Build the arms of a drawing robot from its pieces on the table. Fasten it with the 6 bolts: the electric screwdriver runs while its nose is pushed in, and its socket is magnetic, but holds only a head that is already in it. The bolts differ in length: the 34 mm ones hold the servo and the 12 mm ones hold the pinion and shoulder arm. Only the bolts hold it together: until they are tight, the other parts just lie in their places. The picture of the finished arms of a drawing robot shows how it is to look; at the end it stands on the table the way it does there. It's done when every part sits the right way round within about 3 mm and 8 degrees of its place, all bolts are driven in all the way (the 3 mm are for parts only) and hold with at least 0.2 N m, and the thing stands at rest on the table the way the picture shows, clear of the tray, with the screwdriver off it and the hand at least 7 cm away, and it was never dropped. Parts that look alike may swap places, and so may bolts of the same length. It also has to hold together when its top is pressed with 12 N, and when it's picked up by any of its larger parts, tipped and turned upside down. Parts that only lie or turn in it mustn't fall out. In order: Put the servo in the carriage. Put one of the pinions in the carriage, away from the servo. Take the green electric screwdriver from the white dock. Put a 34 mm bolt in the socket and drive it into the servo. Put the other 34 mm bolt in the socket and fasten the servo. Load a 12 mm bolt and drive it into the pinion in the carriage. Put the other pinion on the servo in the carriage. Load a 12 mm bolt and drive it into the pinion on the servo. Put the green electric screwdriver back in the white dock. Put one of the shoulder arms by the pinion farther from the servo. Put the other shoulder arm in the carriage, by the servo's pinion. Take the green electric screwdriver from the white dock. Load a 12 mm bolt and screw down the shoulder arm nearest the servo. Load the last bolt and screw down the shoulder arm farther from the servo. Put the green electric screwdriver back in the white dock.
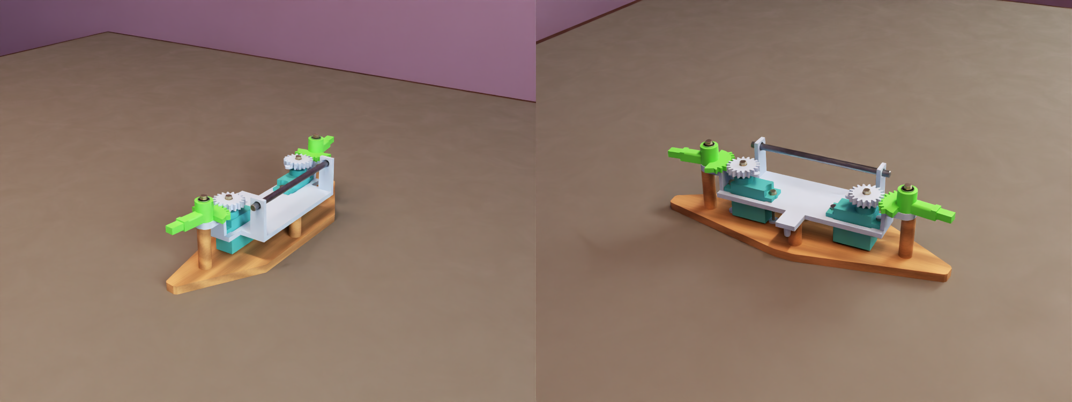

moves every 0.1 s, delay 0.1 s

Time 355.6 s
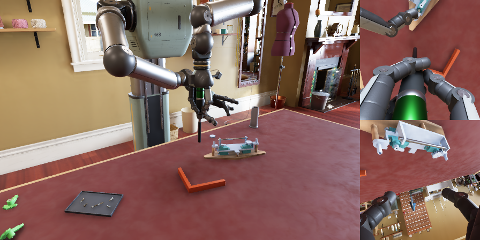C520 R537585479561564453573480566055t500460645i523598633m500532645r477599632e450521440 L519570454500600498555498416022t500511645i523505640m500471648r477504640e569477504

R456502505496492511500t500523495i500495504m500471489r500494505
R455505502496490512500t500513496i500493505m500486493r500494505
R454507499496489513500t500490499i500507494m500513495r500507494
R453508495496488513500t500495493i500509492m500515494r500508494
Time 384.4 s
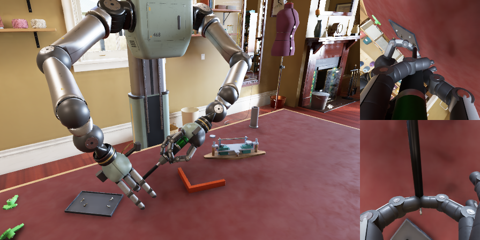C520 R463618406542587528554500416000t500492628i523577645m500506629r477578645e398523444 L490601422429551451569563465022t500511645i523505640m500471648r477504640e569537524

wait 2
L500498502
hold
L501497502
L502497503
Lr500500501
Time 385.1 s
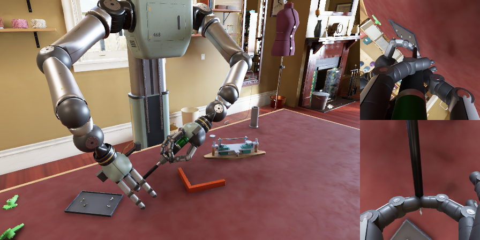C520 R463617407542586528554500416000t500492628i523577645m500506629r477578645e398523444 L491600423429551451569563465022t500511645i523505640m500471648r477504640e570537525

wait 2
Lm500538485r500501499
hold
Rt500504497m500495498
Rt500501499m500499499
Rt500499500m500501500 Lr500499500
Lr500499501
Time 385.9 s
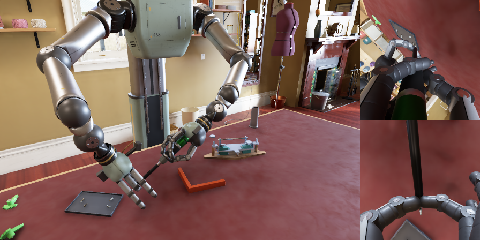C520 R463617407542587527554500416000t500492628i523577645m500506629r477578645e398523444 L491600423429551451569563465022t500511645i523505640m500471648r477504640e570537525

Rt500498500m500501500
Rm500502500 Lr500501500
Rt500496500i500503499m500504500r500503499
Rt500497500
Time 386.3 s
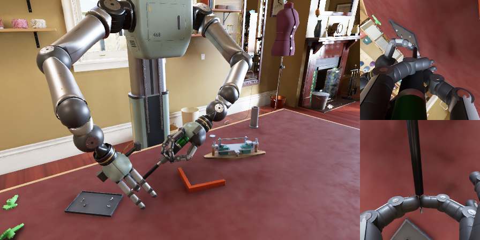C520 R463618407542587528554500416001t500490628i523578645m500509629r477579645e398523444 L491600423429551451569563465022t500511645i523505640m500471648r477504640e570537525

Rt500497501i500512494m500503501r500513493
Ri500514492r500514492
Rt500497501i500514492m500503501r500516489 Lt500475486
Rt500495500i500511492m500504500r500511491
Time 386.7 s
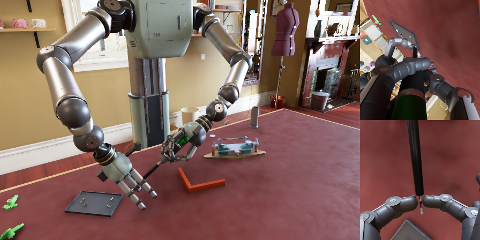C520 R463618407542587528554500416007t500487629i523592637m500512630r477593637e398523444 L491600423429551451569563465022t500511645i523505640m500471648r477504640e570537525

Rt500496500i500510493m500504500r500508493 Lr500499500
Ri500507494r500505496
hold
Ri500502498r500502499 Lr500501500
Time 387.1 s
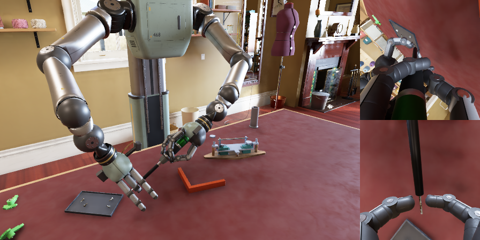C520 R463617407542587528554500416014t500483628i523601631m500515630r477601630e398523444 L491600423429551451569563465022t500511645i523505640m500471648r477504640e570537525

R500498501
R498494500
R496489499
R495487498
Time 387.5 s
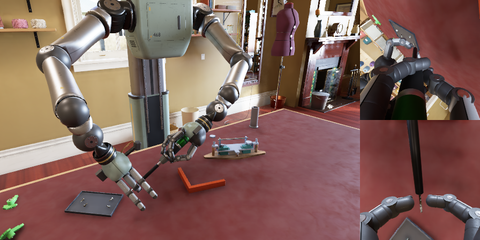C520 R462615406542587527554500416015t500483628i523602629m500516630r477603629e397522444 L491600423429551451569563465022t500511645i523505640m500471648r477504640e570537525

R495489499
R497493500
hold
hold
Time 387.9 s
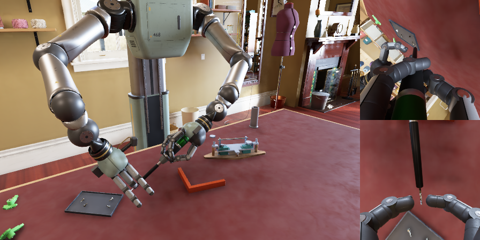C520 R461613405542587528554500416015t500483628i523602629m500516630r477603629e396520444 L491600423429551451569563465022t500511645i523505640m500471648r477504640e570537525

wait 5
Lr500499500
hold
hold
Lr500501499
hold
hold
hold
hold
